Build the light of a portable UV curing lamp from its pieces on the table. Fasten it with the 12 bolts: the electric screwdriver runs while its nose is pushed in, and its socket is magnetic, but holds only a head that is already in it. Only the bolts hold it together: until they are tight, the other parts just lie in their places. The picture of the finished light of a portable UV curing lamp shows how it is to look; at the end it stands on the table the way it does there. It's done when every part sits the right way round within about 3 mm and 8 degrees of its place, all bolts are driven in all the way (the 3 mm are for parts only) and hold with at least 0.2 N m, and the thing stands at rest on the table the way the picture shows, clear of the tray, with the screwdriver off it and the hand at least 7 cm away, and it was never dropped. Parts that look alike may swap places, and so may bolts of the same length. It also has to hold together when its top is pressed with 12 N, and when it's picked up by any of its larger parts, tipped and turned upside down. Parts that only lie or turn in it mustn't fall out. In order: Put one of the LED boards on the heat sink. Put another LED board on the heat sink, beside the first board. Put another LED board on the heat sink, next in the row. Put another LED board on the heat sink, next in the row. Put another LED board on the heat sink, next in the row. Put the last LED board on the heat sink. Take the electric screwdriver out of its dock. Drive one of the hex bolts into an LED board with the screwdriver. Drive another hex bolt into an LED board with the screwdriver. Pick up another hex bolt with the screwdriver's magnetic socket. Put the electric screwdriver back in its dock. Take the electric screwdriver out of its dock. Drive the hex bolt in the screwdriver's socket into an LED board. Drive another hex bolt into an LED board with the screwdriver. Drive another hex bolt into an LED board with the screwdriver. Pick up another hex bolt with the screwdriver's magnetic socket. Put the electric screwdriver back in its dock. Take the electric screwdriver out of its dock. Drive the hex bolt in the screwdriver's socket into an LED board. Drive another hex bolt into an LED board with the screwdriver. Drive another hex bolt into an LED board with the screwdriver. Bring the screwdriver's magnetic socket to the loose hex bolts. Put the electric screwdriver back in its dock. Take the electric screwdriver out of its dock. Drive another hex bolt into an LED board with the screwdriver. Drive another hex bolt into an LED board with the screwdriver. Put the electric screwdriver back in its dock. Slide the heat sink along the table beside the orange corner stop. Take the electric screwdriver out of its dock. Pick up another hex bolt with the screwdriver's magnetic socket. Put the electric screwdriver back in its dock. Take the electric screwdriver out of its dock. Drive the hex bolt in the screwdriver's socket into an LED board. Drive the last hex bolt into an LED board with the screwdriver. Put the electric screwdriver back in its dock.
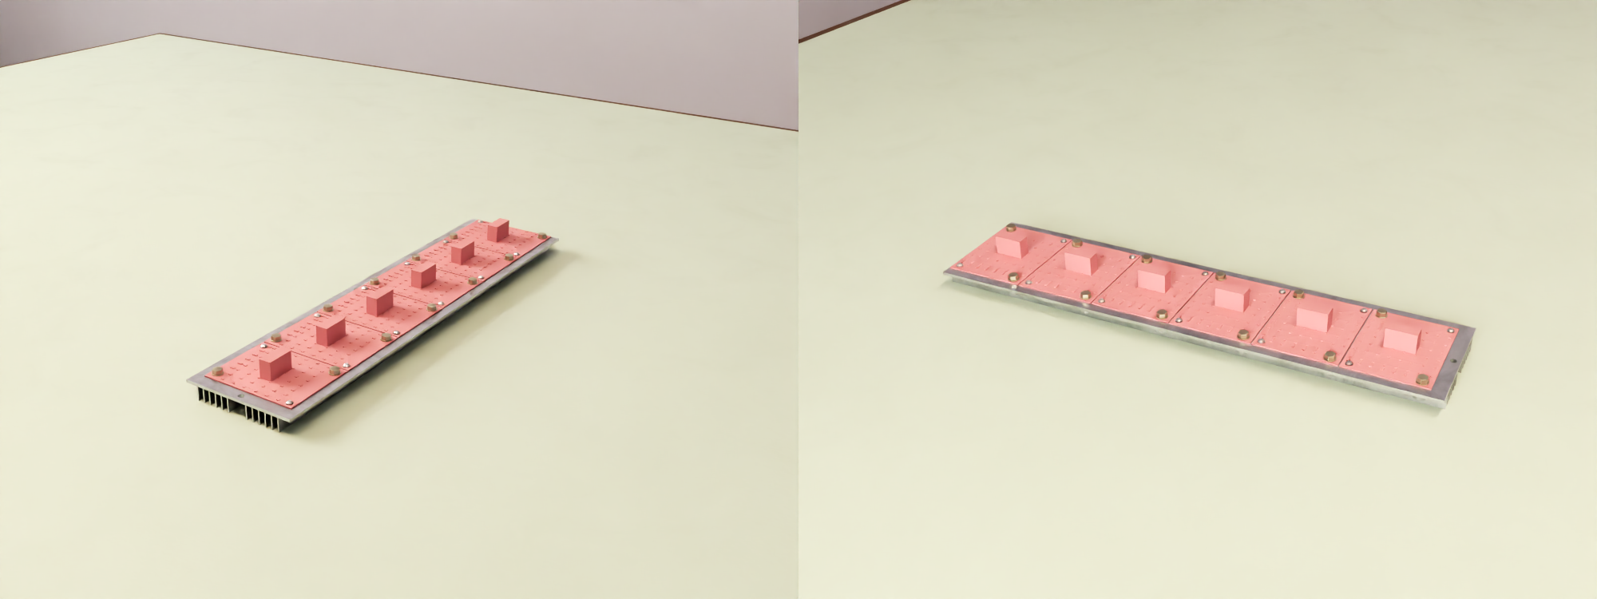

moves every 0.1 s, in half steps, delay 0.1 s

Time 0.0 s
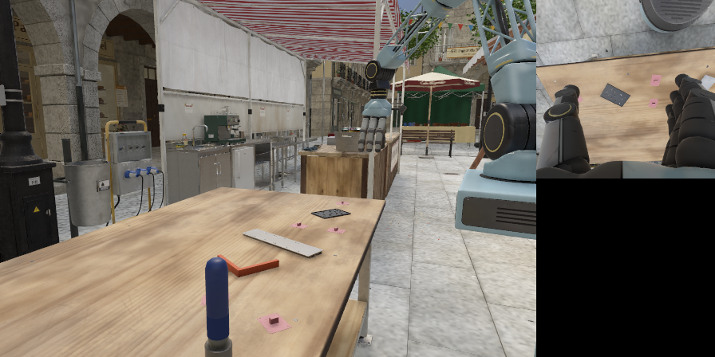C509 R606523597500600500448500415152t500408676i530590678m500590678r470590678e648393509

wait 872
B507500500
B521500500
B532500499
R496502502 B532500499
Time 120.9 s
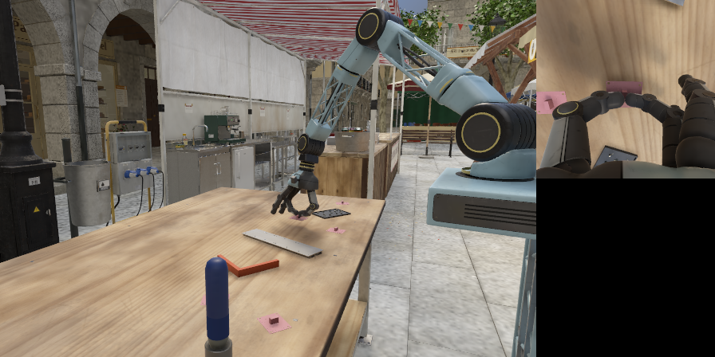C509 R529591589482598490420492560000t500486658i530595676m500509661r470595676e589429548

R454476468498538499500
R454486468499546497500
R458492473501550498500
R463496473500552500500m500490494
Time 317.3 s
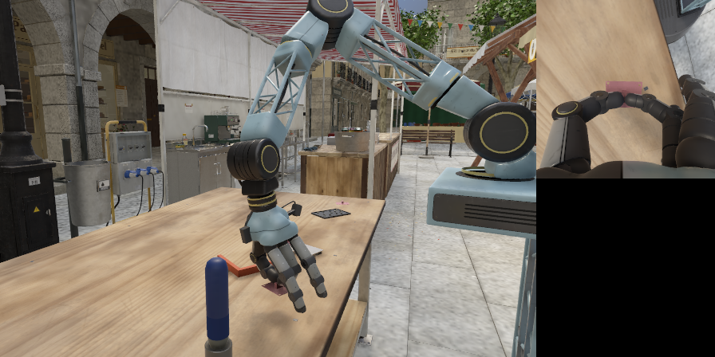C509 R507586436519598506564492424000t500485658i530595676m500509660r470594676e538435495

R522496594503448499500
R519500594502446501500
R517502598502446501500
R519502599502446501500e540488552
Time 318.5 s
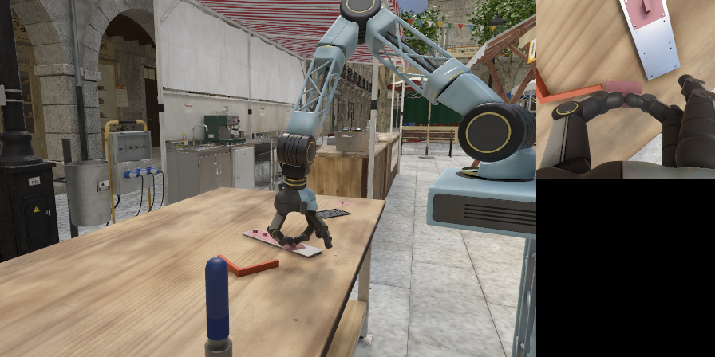C509 R519586498499598520594494535000t500485658i530595676m500509660r470594676e568425528

R518514593499454502500
R515524586500462500500
R513528571500472500500
R513528554502482501500e521520533
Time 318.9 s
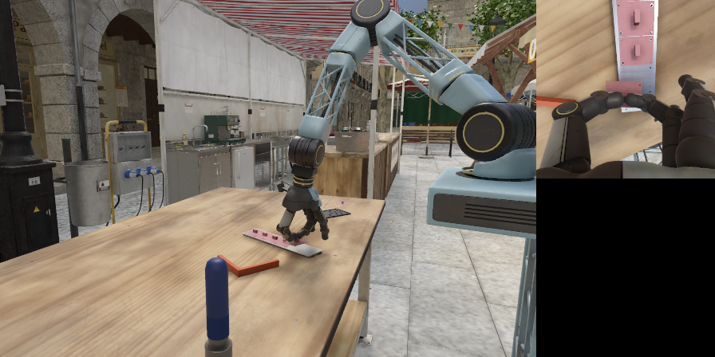C509 R523590517493598518578494563000t500485658i530595676m500509660r470594676e580425539

R510522535502490501500
R502512518
R498504506500498500500
hold
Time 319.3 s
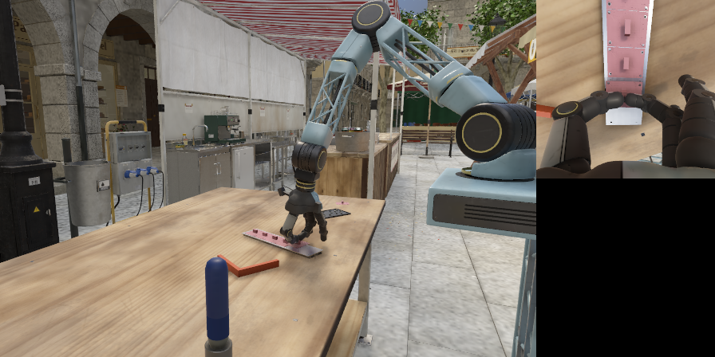C509 R524594524491598517573495568000t500485658i530595676m500509660r470594676e583428544

R502500501
hold
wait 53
R501502503
R499506504499500502500
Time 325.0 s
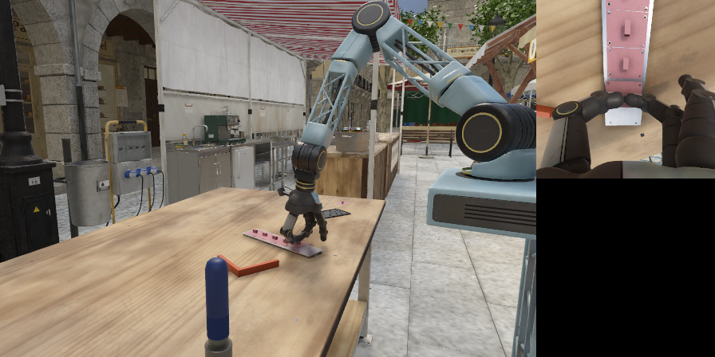C509 R524594524491598517573495568000t500485658i530595676m500509660r470594676e583428544

R499510504
R501510503
R500508500
R498504499
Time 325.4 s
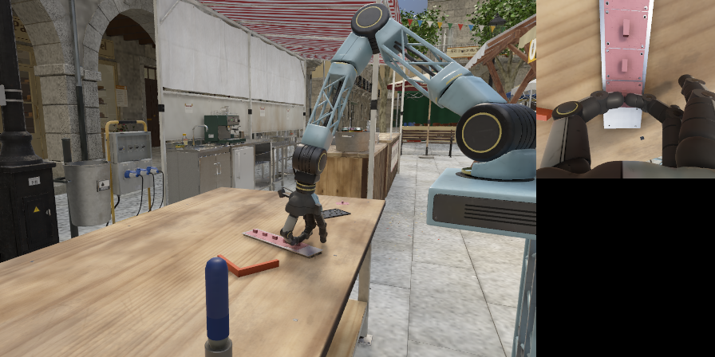C509 R524596525490598517573496568000t500485658i530595676m500509660r470594676e583430545

Rt500506496
R500502500
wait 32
Rt500505497m500493496
Rt500502499m500497499
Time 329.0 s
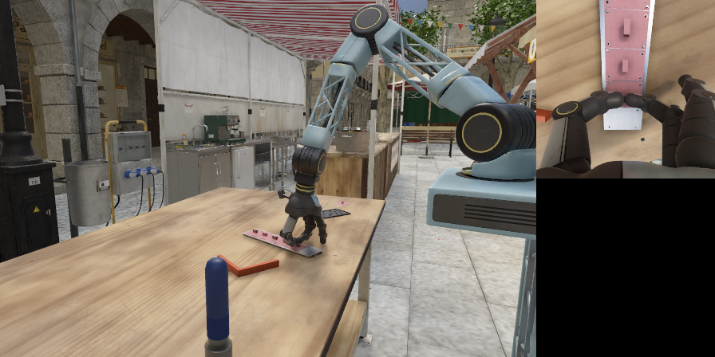C509 R524596525490598517573496568000t500485658i530595676m500509660r470594676e582430545

Rt500499500m500501500
hold
Rt500498500
Rt500498500m500502500
Rt500496500i500513493m500506500r500514493
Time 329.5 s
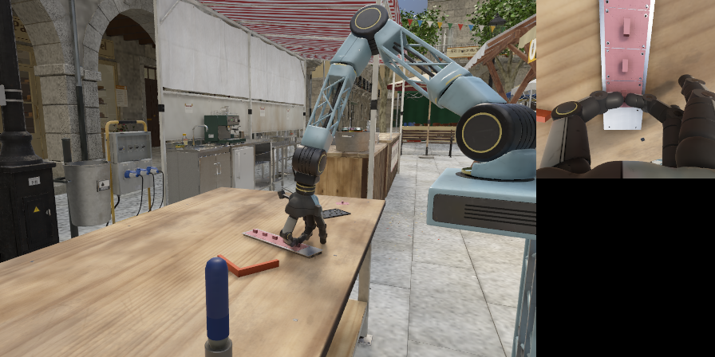C509 R524597525490598517573496568002t500484658i530595676m500509660r470594676e582430545

Rt500493500i500517491m500509500r500520489
Ri500520488m500509500r500520488
Rt500497500i500516489r500516489
Ri500513490r500512491
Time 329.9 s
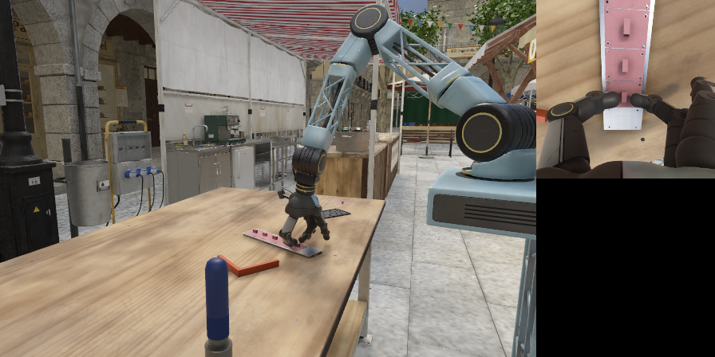C509 R524597525490598517573495568017t500478658i530613666m500518660r470614666e582430545

Ri500509493m500501500r500508493
hold
Ri500502498r500503497
hold
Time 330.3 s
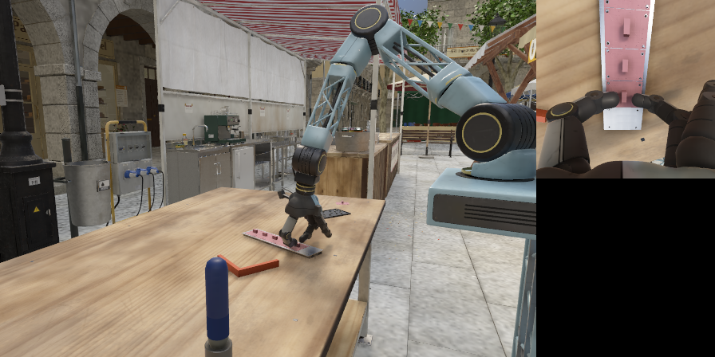C509 R524597525490598517573495568019t500478658i530624658m500520660r470620661e582430545

Ri500501499
Ri500504497
Rr500504496
Ri500502498r500504496
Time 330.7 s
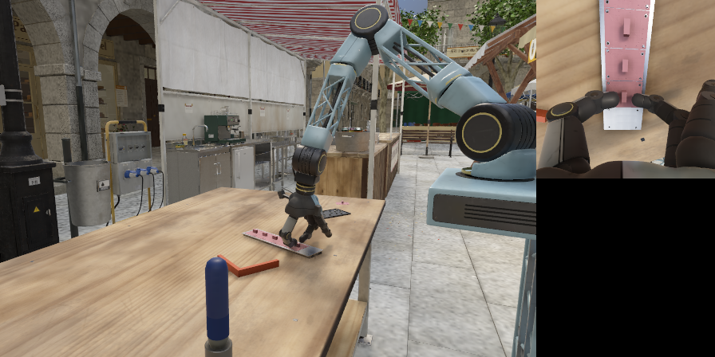C509 R524597525490598517573496568019t500478658i530624658m500520660r470622660e582430545

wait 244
R500498500
R502494501
R504484505500502500500
R508470513500508500500
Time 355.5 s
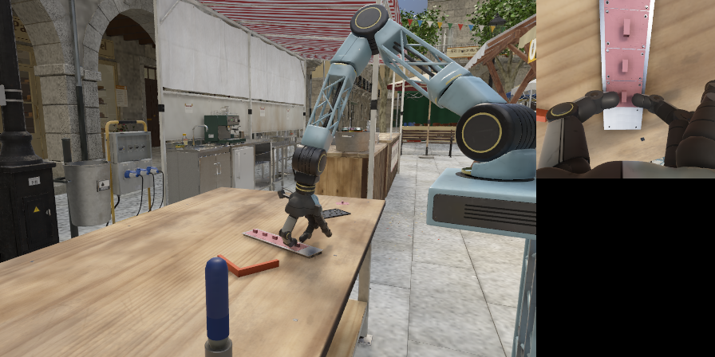C509 R524596525490598517573495568019t500478658i530625657m500520660r470622660e583430545

R515456529500520500500
R519452544500532500500e547462490
R523460553500544500500
R523472556498554499500
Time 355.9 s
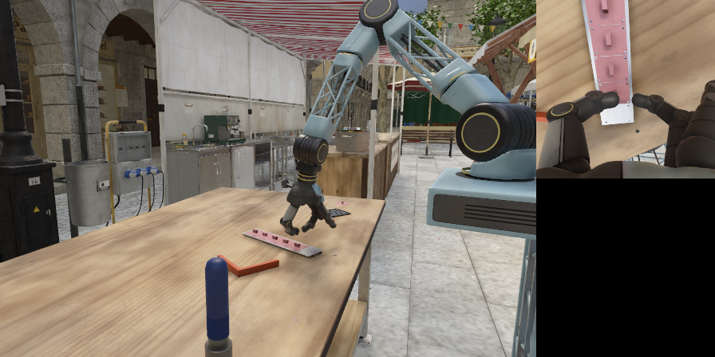C509 R527588531492598518582496557019t500478658i530625657m500520660r470622660e590422542

R520484554498562499500
R518492553500566500500
R518498553500568500500e506504509
R518500553500568500500
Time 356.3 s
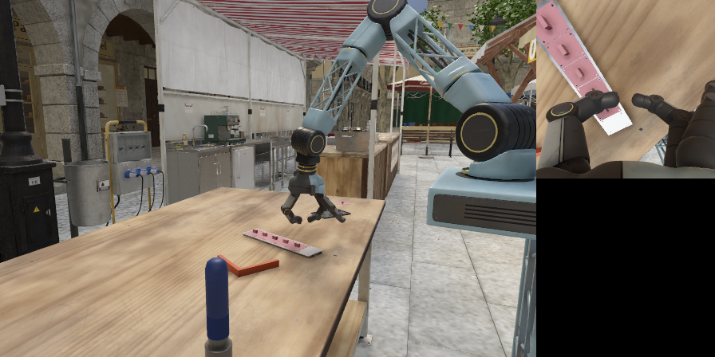C509 R532583542501598519599496516019t500478658i530625657m500520660r470622660e594420542

R520500554501566498500
R519502551501566498500
R520502549501568498500e508512517
R522502550500568500500
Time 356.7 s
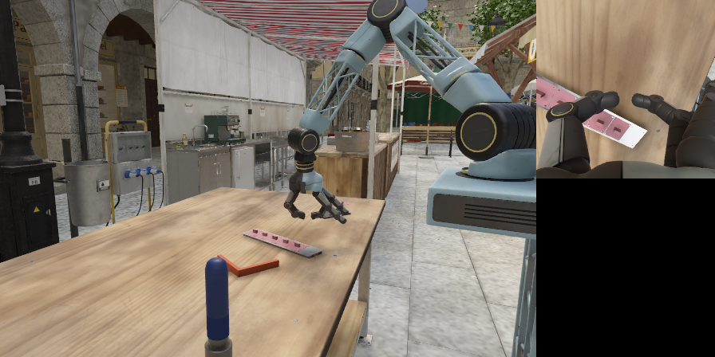C509 R536584553510598516594496466018t500478658i530625657m500520660r470622660e596421544

R521502552500568500500
R518500550500566500500
R520500549501566498500
R522500550501568498500
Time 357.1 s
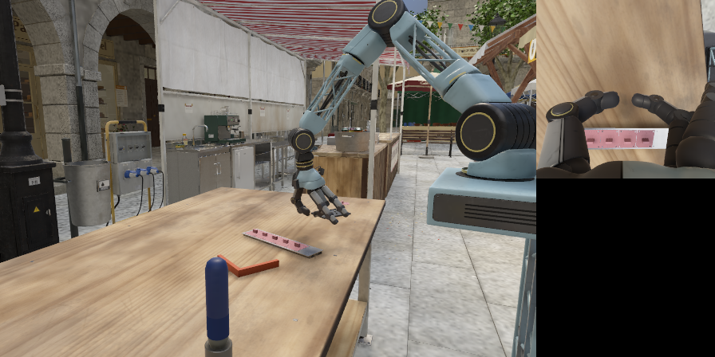C509 R540584564517598509564496424018t500478658i530625657m500520660r470622660e598424548

R523502553500568500500
R523502553500566500500
R523500556500566500500
R521498555500566500500
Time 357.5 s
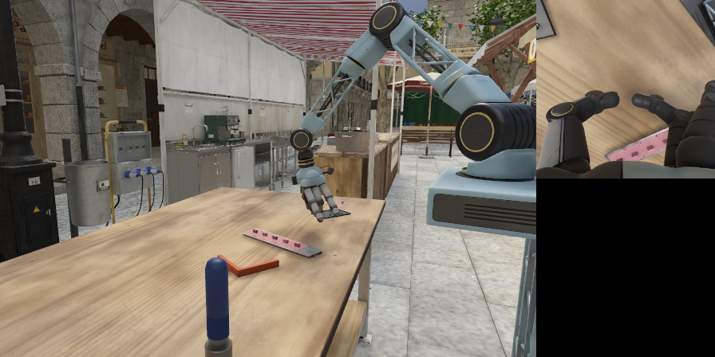C509 R545584575519598499518495402018t500478658i530625657m500520660r470622660e600427552

R525498557500568500500e525516521
R525500557500568500500
R527502554500566500500
R526502551500566500500
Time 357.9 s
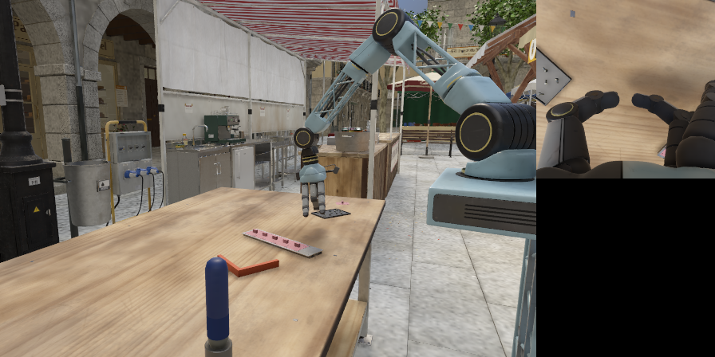C509 R550584587517598490468495406018t500478658i530625657m500520660r470622660e605430556

R525500550500566500500
R525498553500568500500
R526498551502568501500
R527500549502566501500
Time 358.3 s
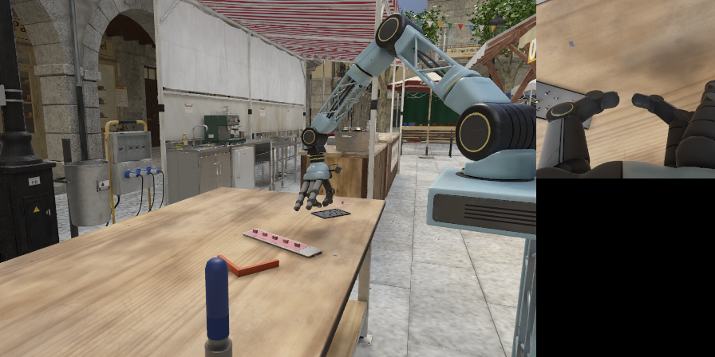C509 R555584598510598482425495434018t500478658i530625657m500520660r470622660e609432559

R527500546500566500500
R524500547500568500500
R522500550500568500500
R521500552500566500500
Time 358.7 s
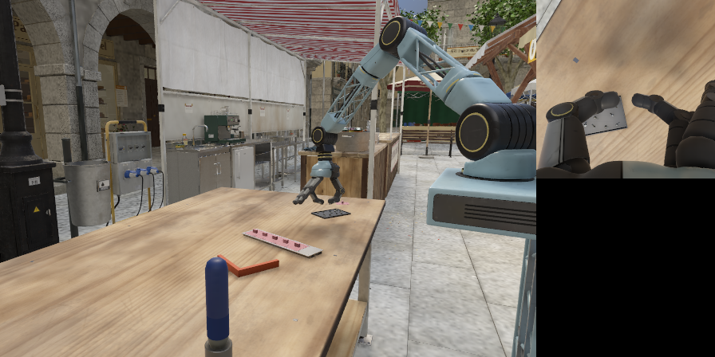C509 R561584609500598480402496479018t500478658i530625657m500520660r470622660e613433561

R521502552500566500500
R520502549502568501500
R520500549502568501500
R523498549500566500500
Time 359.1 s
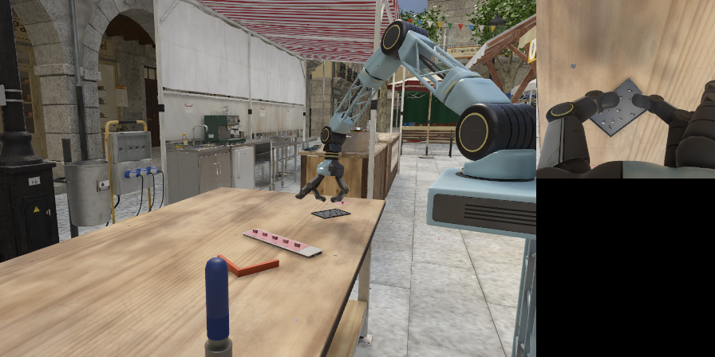C509 R565584620490598483405496530018t500478658i530625657m500520660r470622660e615435562

R526498548500566500500
R527498546502568501500
R526500548502568501500
R525500550501566498500
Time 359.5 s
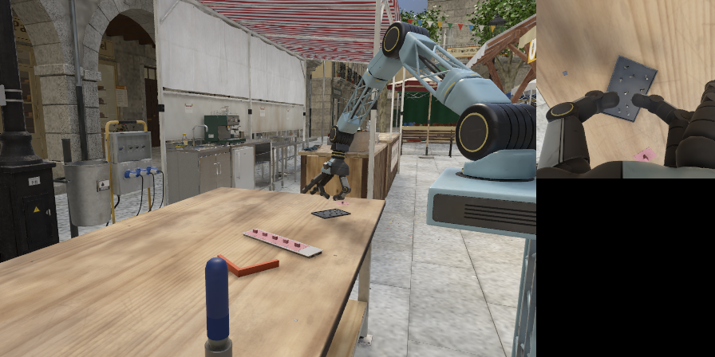C509 R570584631483598489431496573018t500478658i530625657m500520660r470622660e615435563

R522500550501566498500
R521498548502568501500
R523498549502568501500
R522500550501566498500
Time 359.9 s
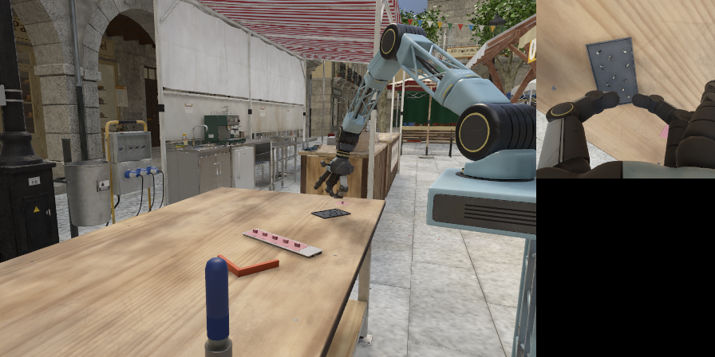C509 R575584642480598499476496597018t500478658i530625657m500520660r470622660e613436563

R519500548501566498500
R520500546503566499500
R521498545503568499500
R522498546501568498500
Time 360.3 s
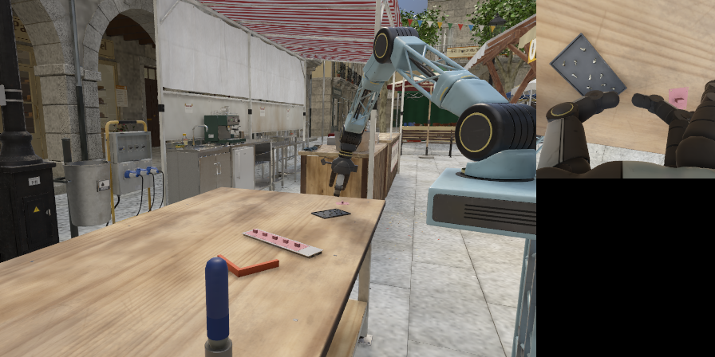C509 R580584653483598509526496596018t500478658i530625657m500520660r470622660e607438563

R520500546501566498500
R523502549503566499500
R523502553503568499500
R521504555501566498500
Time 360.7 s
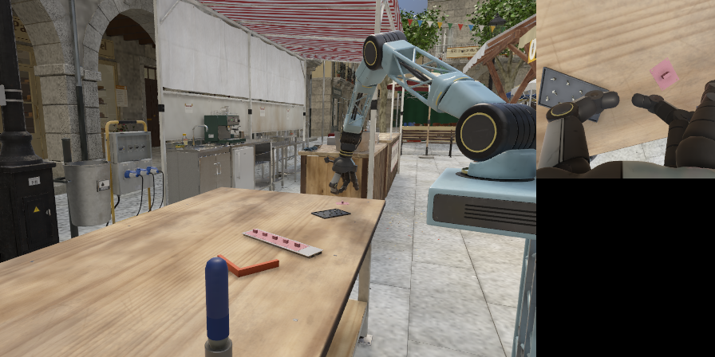C509 R585584663489598516570496571018t500478658i530625657m500520660r470622660e598443563

R522508558501562498500
R524508559501556498500
R522508550503544499500
R518508538503530499500
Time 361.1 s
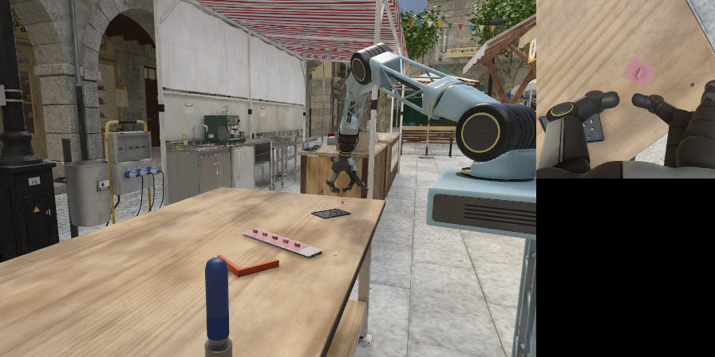C509 R590585676498598519595496531018t500478658i530625657m500520660r470622660e589454565

R509506523501516498500
R504502512500506500500
hold
hold
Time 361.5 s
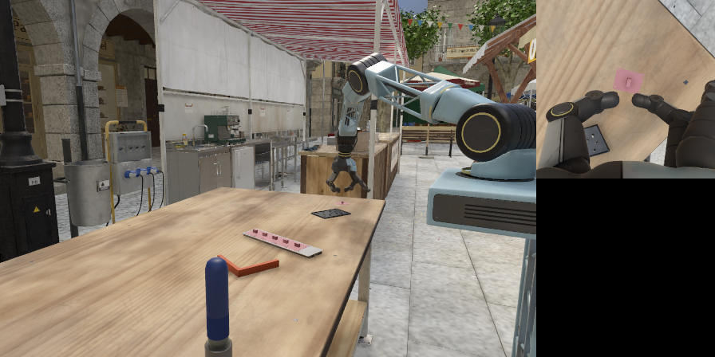C509 R592586681501598519599496517018t500478658i530625657m500520660r470622660e587461568

hold
hold
hold
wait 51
R500500500500502500500
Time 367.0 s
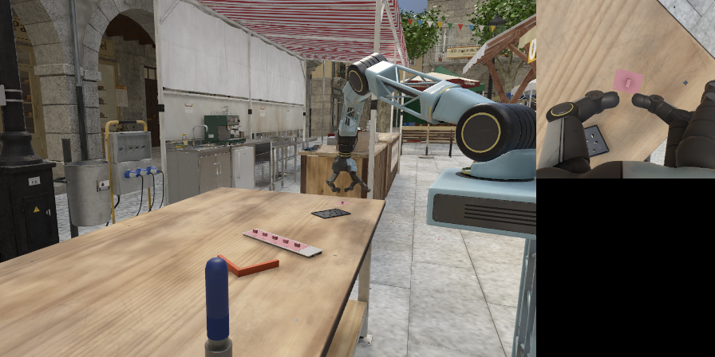C509 R592586682501598519598496517018t500478658i530625657m500520660r470622660e588461568

R502502501
R502510504501508498500
R503520509501516496500
R501532513501520496500
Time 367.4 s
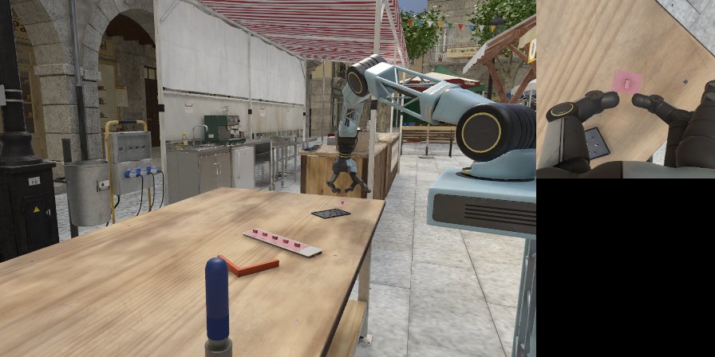C509 R593588682502598520599495512018t500478658i530625657m500520660r470622660e587462568

R504540512501522496500
R505538511501518496500
R503534507501512498500
R502526504501506498500
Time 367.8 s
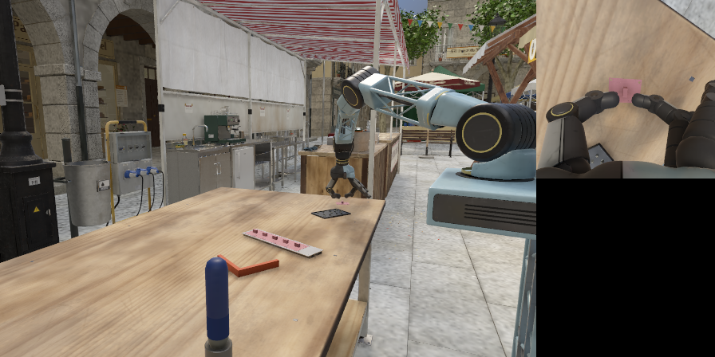C509 R594596685508598519600492498018t500478658i530625657m500520660r470622660e583472570

R502518501
R498512499
hold
R500500500
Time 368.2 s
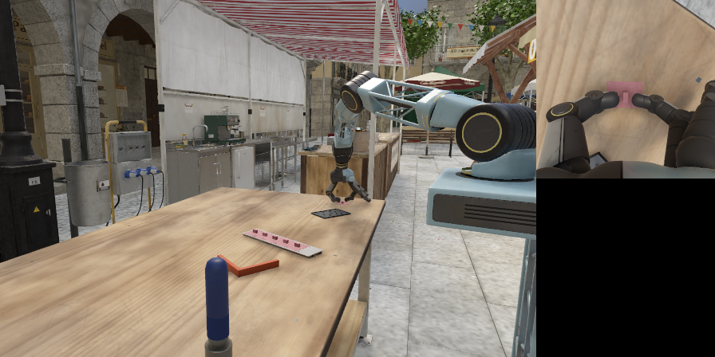C509 R594599685509598519600492496018t500478658i530625657m500520660r470622660e583476571

Rt500503500m500497500r500503497
Rt500505500m500495500
Rm500495500
Rt500504500m500495500
Rt500504500m500495500
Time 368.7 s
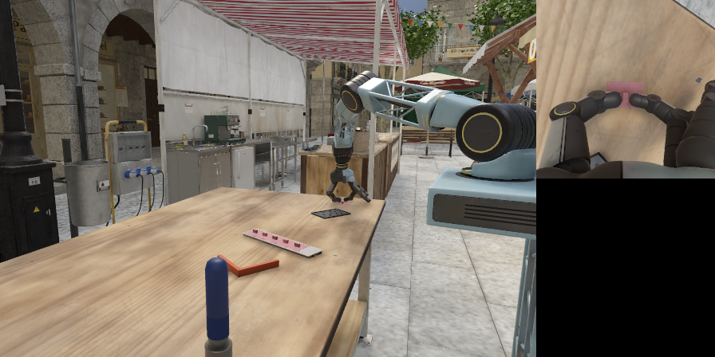C509 R594599685509598519600492496010t500482658i530625657m500515660r470621660e583476571

Rt500504500m500495500
Rt500504500m500495500
Rt500504499m500495500
Rt500502499m500499500
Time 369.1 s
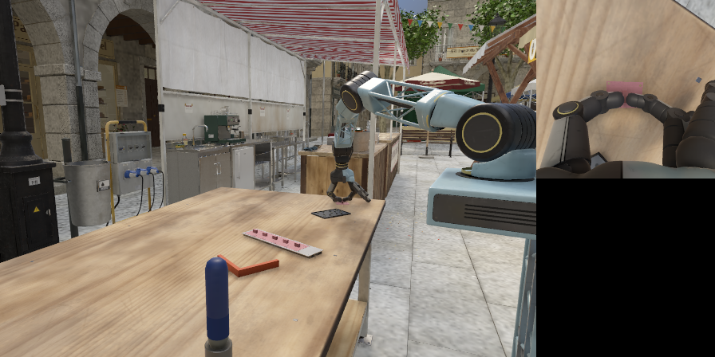C509 R594599685509598519600492496001t500486659i530625657m500510661r470621660e583476571

Rt500501498i500498501m500496497r500503497
R500500500t500502497i500494505m500495496r500500499
R501496498t500503497i500493506m500493496r500499501
R503488499t500504498i500493505r500498502
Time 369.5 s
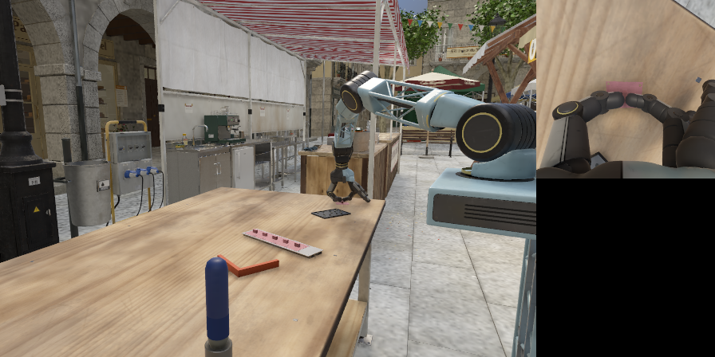C509 R594599685509598519600492496001t500486658i530621659m500510660r470618662e583476571

R502474501t500505498i500492506m500493497r500498502
R500468500i500492506m500492496r500496503
R498476499t500506497i500492505m500491495r500495504
R500488500i500492505r500496503
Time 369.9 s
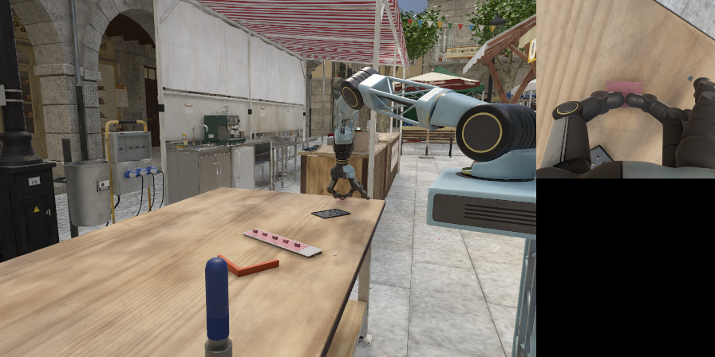C509 R594594685509598519600492496000t500486658i530612666m500509660r470614666e583473570

Rt500507496i500492505m500490494r500497502
Ri500492505r500497502
Ri500492504r500497502
Ri500492504r500497502
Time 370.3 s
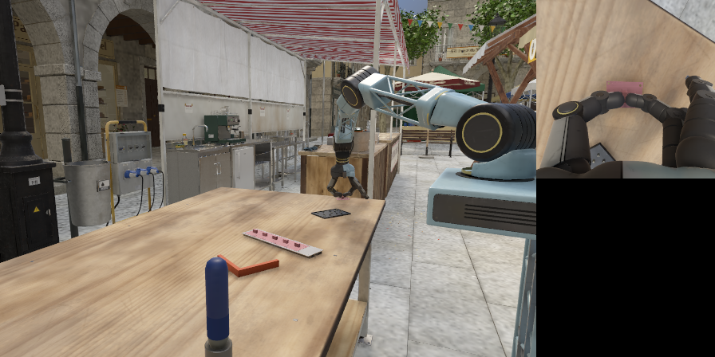C509 R594593685509598519600492496000t500486658i530603672m500510660r470610669e583472570

Ri500494503
Ri500496502r500498501
hold
Rr500498501
Rr500497502
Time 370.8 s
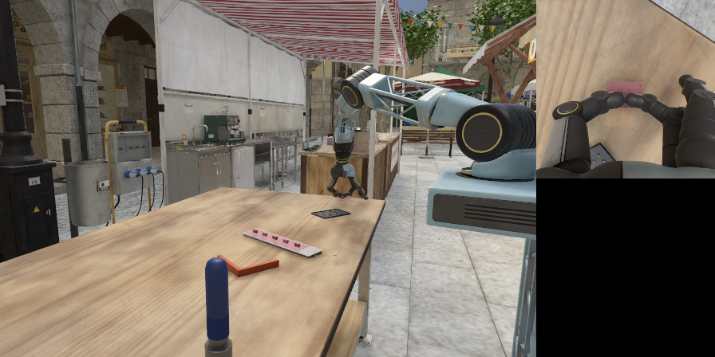C509 R594593685509598519600492496000t500486658i530595676m500510660r470606671e583472570

Rr500496502
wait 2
Rr500497501
Rr500497501
Rr500496502
Rr500496502
Rr500496502
hold
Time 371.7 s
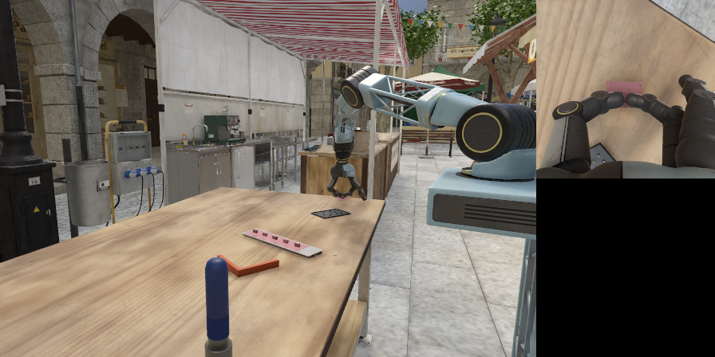C509 R594593685509598519600492496000t500486658i530595676m500510660r470598675e583472570

hold
Rr500499500
hold
hold
hold
hold
hold
hold
hold
hold
hold
hold
hold
hold
hold
hold
hold
hold
hold
hold
hold
hold
hold
hold
hold
hold
hold
hold
Rm500489494
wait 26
Rm500489493
hold
R501498498
R501496498t500506497
R499490497
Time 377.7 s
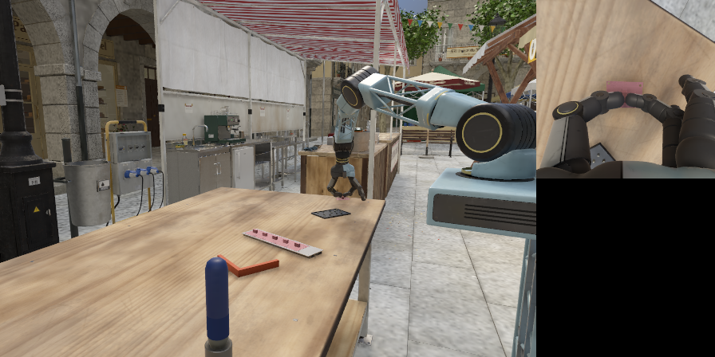C509 R594593685509598519600492496000t500486658i530595676m500509660r470595676e583472570

R497484493
R491476477500498500500
R484470456500496500500
R475470436500494500500
